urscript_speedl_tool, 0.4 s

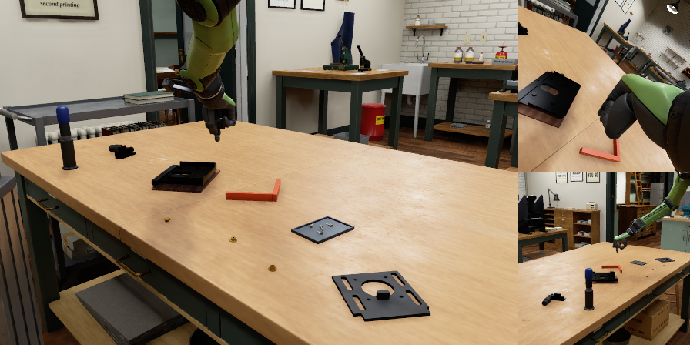R -105 232 1084, 3 99 17, 28 -17 95, 0, tips 21 44 80, 18 47 124, 6 44 74, -10 40 66. Base. Camera 389, 0 29 96, 100 1 0

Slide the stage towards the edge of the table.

speedl(in_tool([0.105, 0.017, 0.158, 0.23, -0.07, 0.39]), a=5)
rq_move(255)
set_thumb([0.000, 0.000, 0.000])
set_index([0.000, 0.000, 0.000])
set_middle([0.000, 0.000, 0.000])
set_ring([0.000, 0.000, 0.000])
set_base([0.000, 0.000, 0.000])
